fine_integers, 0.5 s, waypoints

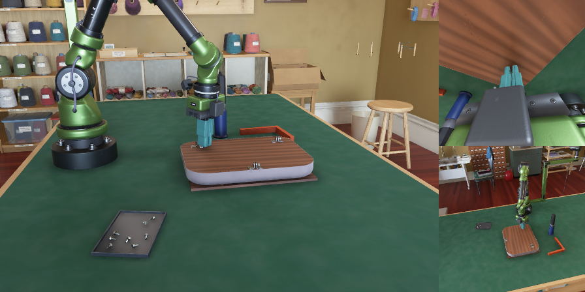R 319 -89 60, -6 7 -100, -76 -65 0, 5. Camera 200 -1078 375, 15 94 -32, 99 -16 -1
31900,-8901,5981,-28207,12954,1248,475

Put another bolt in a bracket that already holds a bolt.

32009,-8917,5753,-28208,12951,1242,479
